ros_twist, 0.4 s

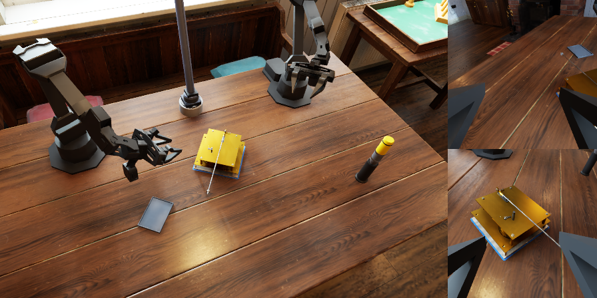R 326 -184 204, -9 85 -53, 95 22 20, 59. L 322 278 276, 59 -72 -37, -80 -57 -18, 60. Camera 937 -359 1001, -54 31 -78, 42 91 7

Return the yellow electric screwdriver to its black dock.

right_twist: {linear: {x: 0.000, y: 0.000, z: 0.000}, angular: {x: 0.00, y: 0.00, z: 0.00}}
right_gripper: {position: 0.059}
left_twist: {linear: {x: -0.161, y: -0.068, z: -0.096}, angular: {x: -0.03, y: 0.05, z: -0.36}}
left_gripper: {position: 0.060}
